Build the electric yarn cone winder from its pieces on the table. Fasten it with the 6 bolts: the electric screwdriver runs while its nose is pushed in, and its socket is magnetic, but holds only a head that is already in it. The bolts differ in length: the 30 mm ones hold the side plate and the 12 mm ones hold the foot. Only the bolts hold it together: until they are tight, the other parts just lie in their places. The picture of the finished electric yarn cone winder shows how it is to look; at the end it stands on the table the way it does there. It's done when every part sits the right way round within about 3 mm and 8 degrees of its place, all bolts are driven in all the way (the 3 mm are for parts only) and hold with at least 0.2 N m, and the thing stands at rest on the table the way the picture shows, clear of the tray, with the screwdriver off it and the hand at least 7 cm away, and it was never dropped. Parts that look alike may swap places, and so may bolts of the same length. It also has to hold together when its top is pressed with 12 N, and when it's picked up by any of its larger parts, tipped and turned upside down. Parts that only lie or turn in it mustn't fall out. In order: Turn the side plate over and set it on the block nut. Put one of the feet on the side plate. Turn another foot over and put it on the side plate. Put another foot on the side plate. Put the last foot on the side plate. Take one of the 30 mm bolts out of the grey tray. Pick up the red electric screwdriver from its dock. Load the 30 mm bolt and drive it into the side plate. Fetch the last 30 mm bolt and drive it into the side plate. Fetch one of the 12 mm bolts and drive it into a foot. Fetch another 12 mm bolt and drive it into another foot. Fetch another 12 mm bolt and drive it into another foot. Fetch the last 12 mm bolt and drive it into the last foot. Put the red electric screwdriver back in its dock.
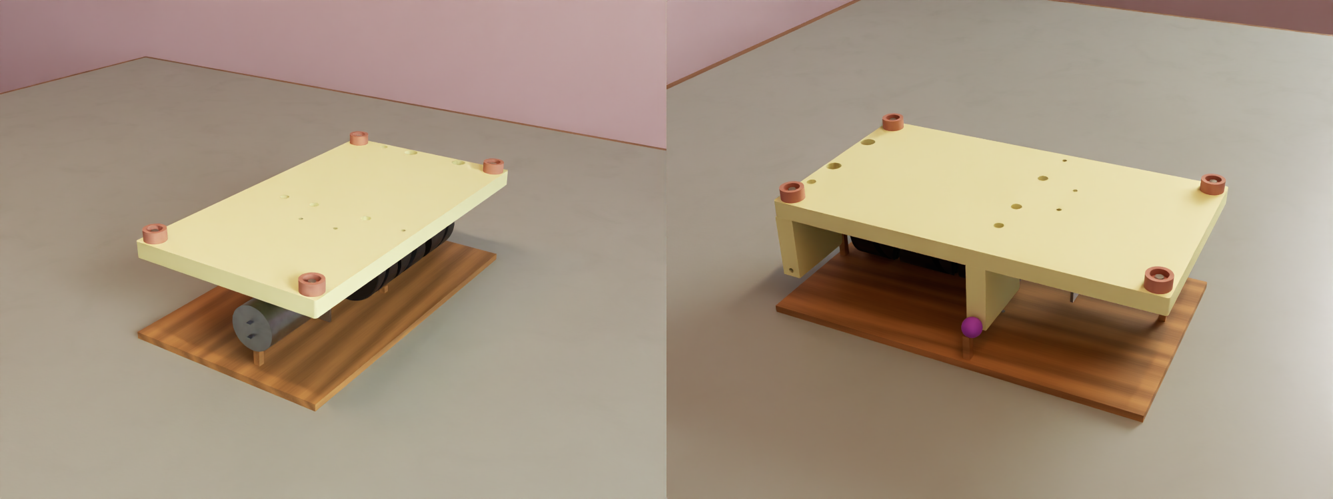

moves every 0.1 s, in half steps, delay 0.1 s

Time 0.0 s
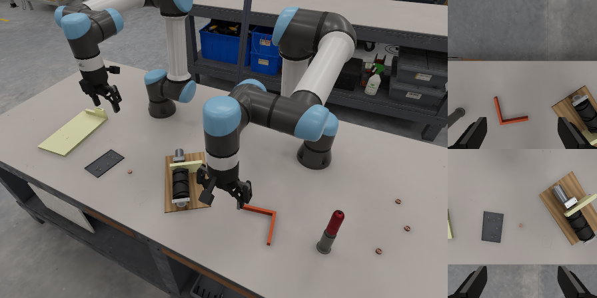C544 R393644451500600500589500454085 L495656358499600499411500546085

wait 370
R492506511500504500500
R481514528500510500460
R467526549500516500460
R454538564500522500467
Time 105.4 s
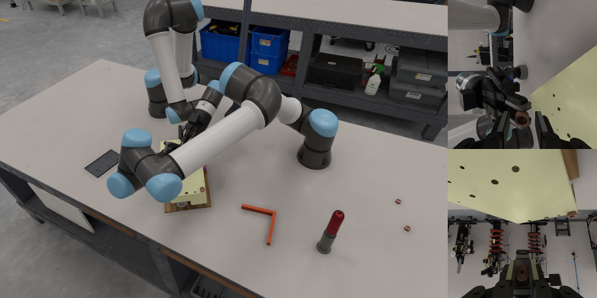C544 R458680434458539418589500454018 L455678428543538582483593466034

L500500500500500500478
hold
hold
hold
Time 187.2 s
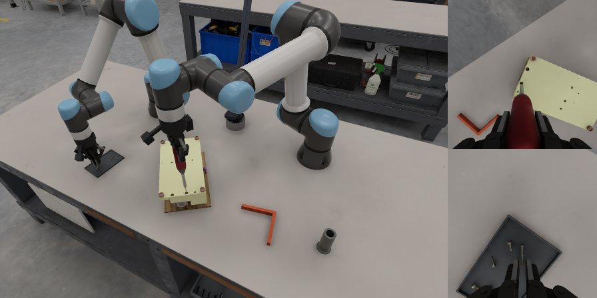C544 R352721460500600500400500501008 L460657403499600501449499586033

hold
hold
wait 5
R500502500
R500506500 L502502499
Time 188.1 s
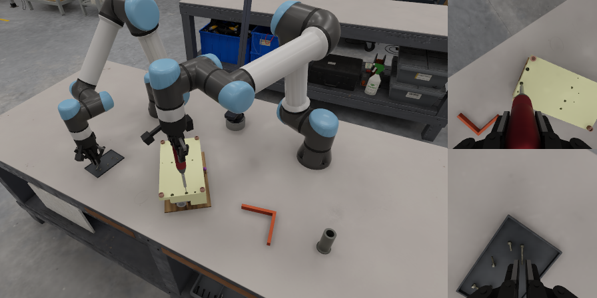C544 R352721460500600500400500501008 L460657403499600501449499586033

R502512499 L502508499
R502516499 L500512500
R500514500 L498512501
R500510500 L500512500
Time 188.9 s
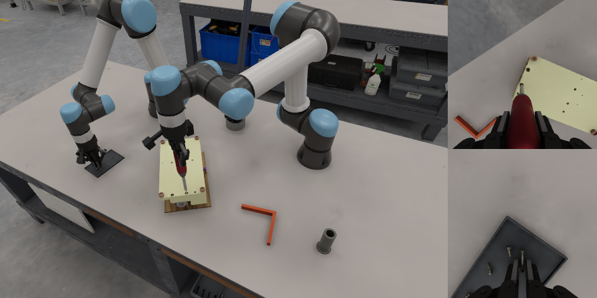C544 R353725460500600500400500501008 L460661403499600501449499586033

R497504499 L500502500
L500502500
L500502500
L500502500
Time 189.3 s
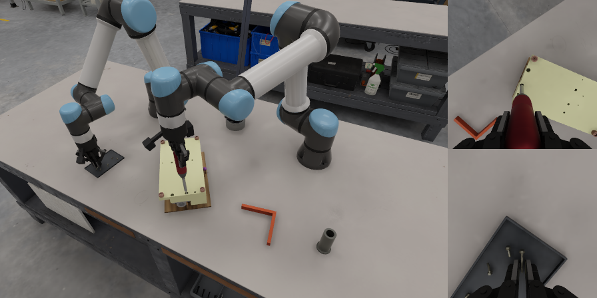C544 R352725460500600500400500501008 L460662403499600501449499586033

hold
L498502501
hold
L500502500
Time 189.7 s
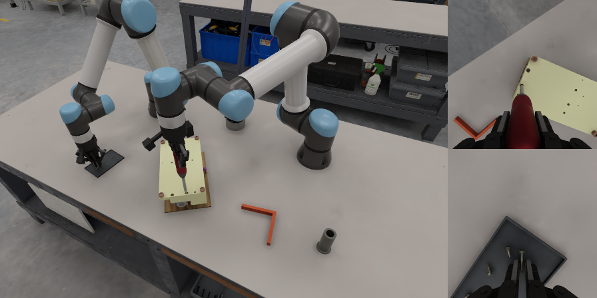C544 R352725460500600500400500501008 L460662403499600501449499586033

hold
hold
hold
R500504500500502500495 L500500500
L500496500
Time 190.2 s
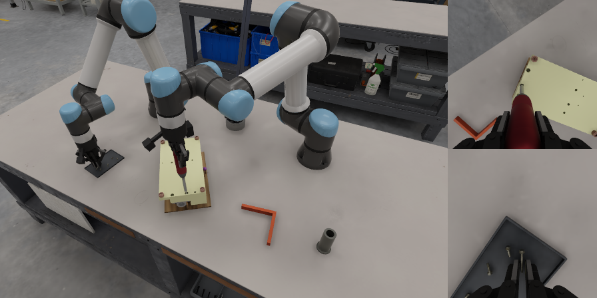C544 R352725460500600500400500501008 L460662403499600501449499586033

R500504500500500500494 L500494500
L500494500
hold
hold
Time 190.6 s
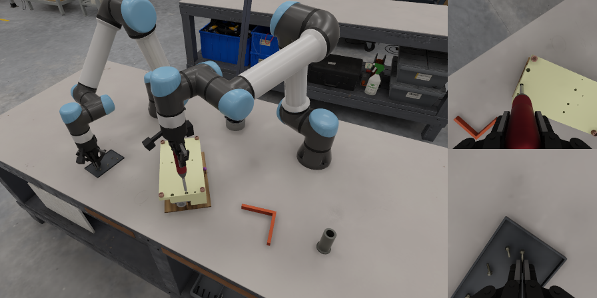C544 R352725460500600500400500502002 L460662403499600501449499586033

L502498499
hold
L500500500
L500502500
L500502500
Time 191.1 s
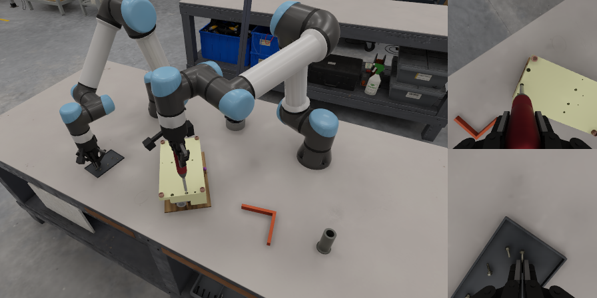C544 R352725460500600500400500502002 L460662403499600501449499586033

hold
L498500501
hold
hold
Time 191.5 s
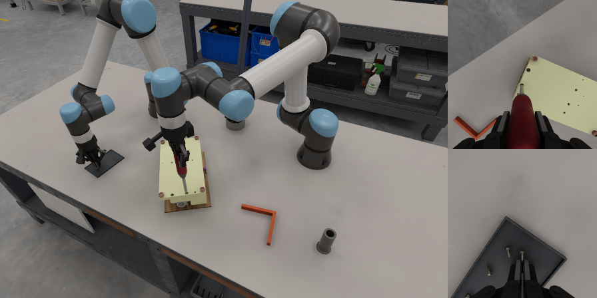C544 R352725460500600500400500502002 L460662403499600501449499586033

hold
hold
hold
hold
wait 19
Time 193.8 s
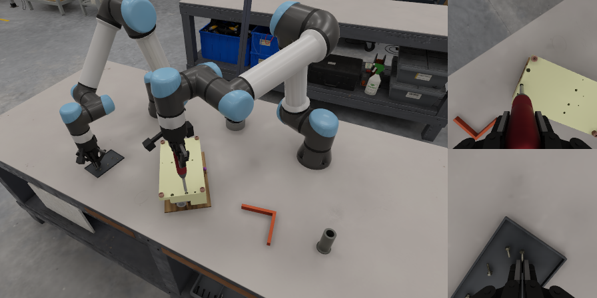C544 R352725460500600500400500502002 L460662403499600501449499586033

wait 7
L500500500
L500506500
L502510499
L500512500
L500508500
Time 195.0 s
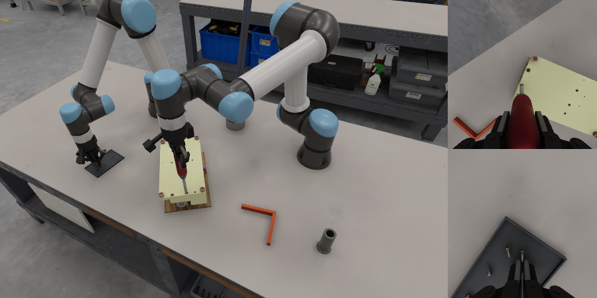C544 R352725460500600500400500502002 L460664403499600501449499586033

L500506500
L500504500
hold
L500502500
